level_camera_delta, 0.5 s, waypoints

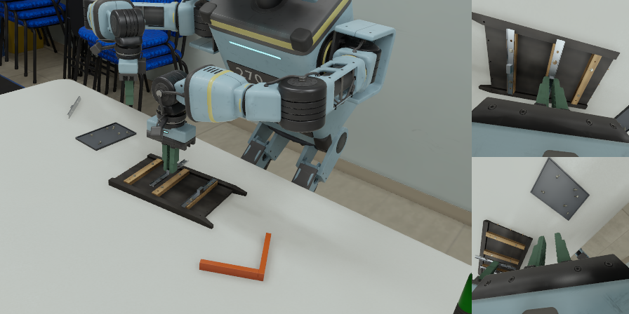R -249 557 1248, 0 100 0, -16 0 99, 19. L -112 638 1037, -1 100 0, -87 0 49, 7. Base. Camera 1461, 4 50 87, 100 -8 0

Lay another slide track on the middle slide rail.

R475515525500427499500 L500512500500500500493 B500500500
